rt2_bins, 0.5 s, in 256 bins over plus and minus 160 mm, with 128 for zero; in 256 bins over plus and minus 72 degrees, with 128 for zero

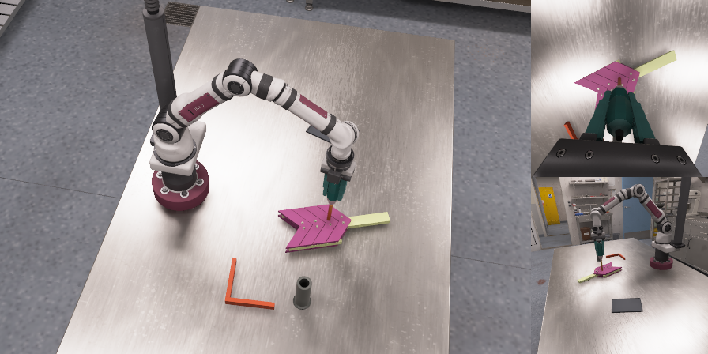R 454 -44 160, -1 -1 -100, 98 -19 0, 30. Camera 445 -1022 1514, -11 59 -80, 98 19 1

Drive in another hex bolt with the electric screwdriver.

0 130 131 131 125 130 128 255
